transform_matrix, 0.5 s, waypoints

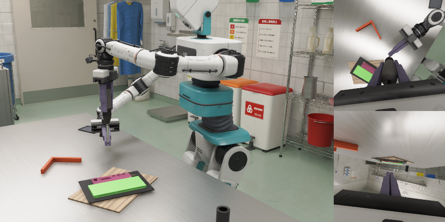R 520 28 848, 14 96 -23, -99 14 0, 2. L 521 40 1005, 0 0 -100, -67 -74 0, 38. Base. Camera 830 1484 1400, -36 -89 -27, -93 37 1
right matrix: -0.034 -0.990 0.139 0.520 -0.226 0.143 0.964 0.028 -0.974 0.002 -0.228 0.848; gripper: 0.002
left matrix: 0.744 -0.668 -0.001 0.521 -0.668 -0.744 0.000 0.040 0.000 0.000 -1.000 1.005; gripper: 0.038
base: 0.000 0.000 0.000

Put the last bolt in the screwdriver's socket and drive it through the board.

right matrix: -0.034 -0.990 0.139 0.520 -0.226 0.143 0.964 0.028 -0.974 0.002 -0.228 0.849; gripper: 0.017
left matrix: 0.745 -0.667 -0.001 0.520 -0.667 -0.745 -0.001 0.040 0.000 0.001 -1.000 1.008; gripper: 0.028
